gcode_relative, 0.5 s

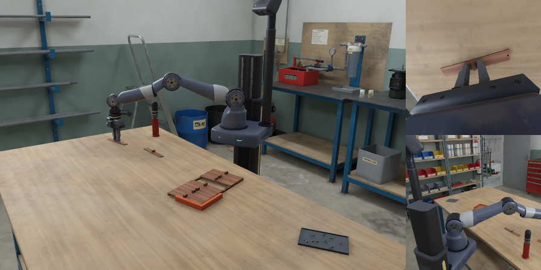R 434 -562 19, 0 0 -100, 21 98 0, 21. Base. Camera 1920 819 660, -84 -46 -30, -48 88 0

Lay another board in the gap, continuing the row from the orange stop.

G91 G1 X-0.1 Y0.1 Z-1.0 A0.0 B0.0 C0.0 S9.9
